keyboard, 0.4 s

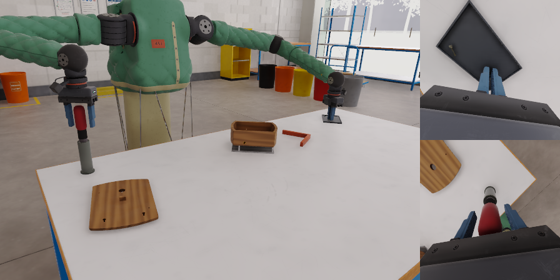R -425 300 976, 0 100 0, -100 0 10, 62. L 670 458 1628, 1 100 1, 32 0 -95, 6. Camera 477, 0 34 94, 100 -1 0

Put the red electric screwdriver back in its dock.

L> f4 z13
